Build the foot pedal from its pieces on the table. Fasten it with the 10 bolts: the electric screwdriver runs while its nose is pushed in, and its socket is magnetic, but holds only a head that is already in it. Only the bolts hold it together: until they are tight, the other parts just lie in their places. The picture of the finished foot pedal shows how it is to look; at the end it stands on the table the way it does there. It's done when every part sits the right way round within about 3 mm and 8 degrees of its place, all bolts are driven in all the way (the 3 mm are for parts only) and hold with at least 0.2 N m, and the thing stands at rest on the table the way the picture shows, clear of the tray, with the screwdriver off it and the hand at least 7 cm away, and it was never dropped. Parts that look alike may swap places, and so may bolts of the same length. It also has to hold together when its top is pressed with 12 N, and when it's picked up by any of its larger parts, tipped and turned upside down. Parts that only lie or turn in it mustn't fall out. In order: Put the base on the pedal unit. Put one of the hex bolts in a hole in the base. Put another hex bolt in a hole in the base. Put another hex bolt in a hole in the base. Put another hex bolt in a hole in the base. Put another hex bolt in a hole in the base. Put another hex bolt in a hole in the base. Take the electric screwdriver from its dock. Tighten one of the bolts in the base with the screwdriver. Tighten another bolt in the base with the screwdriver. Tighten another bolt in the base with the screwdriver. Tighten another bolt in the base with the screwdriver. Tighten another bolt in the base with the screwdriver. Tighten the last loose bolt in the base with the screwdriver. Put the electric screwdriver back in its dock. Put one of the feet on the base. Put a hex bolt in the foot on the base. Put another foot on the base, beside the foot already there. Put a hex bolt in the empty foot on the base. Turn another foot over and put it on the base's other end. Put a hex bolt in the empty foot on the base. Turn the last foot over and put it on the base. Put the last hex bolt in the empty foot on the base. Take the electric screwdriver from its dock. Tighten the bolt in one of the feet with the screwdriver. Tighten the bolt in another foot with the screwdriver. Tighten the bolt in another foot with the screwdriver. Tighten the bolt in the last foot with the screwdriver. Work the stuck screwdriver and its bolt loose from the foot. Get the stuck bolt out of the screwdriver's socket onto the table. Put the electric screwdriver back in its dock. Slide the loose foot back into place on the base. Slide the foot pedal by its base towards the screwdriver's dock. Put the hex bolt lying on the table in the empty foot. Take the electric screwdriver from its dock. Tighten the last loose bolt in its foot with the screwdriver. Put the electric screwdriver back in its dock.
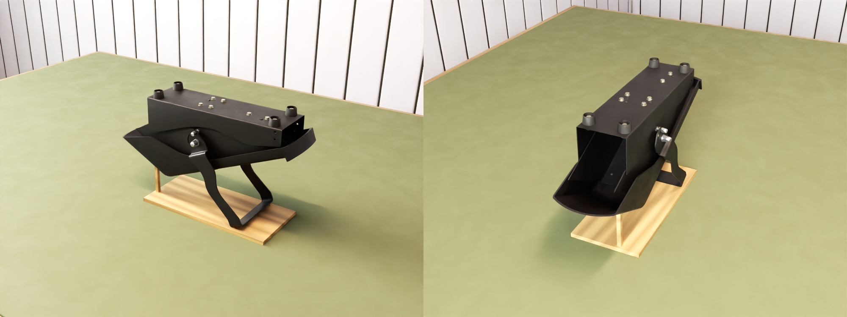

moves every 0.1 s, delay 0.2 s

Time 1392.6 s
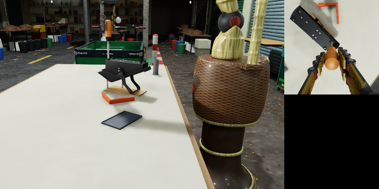C518 R457512572494600504407496463036e559409569

hold
hold
hold
hold
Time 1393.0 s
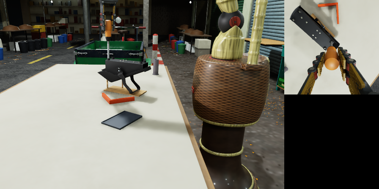C518 R457512572494600504407496463036e559409569

hold
hold
hold
hold
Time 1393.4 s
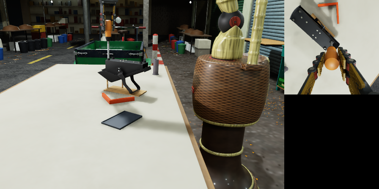C518 R457512572494600504407496463036e559409569

hold
hold
hold
hold
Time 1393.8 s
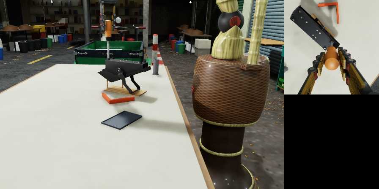C518 R457512572494600504407496463036e559409569

hold
hold
hold
hold
